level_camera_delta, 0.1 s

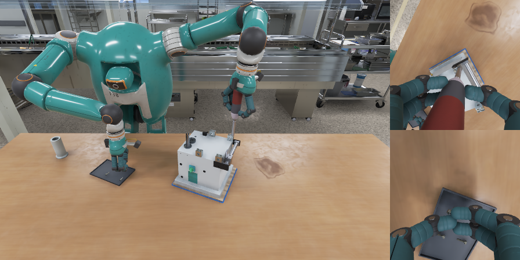R -277 577 633, 0 100 0, 0 0 -100, 0, tips 0 -6 129, 12 3 130, -12 4 130. L 140 340 644, -6 99 13, 54 14 -83, 21, tips 0 20 128, 12 -17 130, -12 -20 129. Base. Camera 607, 0 54 84, 100 0 0

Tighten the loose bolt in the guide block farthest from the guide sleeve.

R500500500t500501499i500499499m500499500 L501504501500500500485t500489495i500512493m500511494 B500500500
